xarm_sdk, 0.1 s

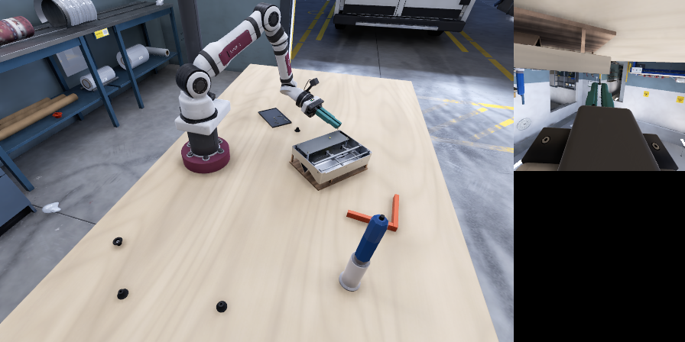R 431 209 102, 85 -45 -27, 47 88 1, 6. Camera 400 -648 591, -23 71 -66, 95 30 0
arm.set_servo_cartesian([430.7, 209.3, 102.2, 178.2, 74.3, 150.5])
arm.set_gripper_position(65)

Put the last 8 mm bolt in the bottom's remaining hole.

arm.set_servo_cartesian([431.0, 208.4, 100.2, 178.2, 74.3, 150.4])
arm.set_gripper_position(53)
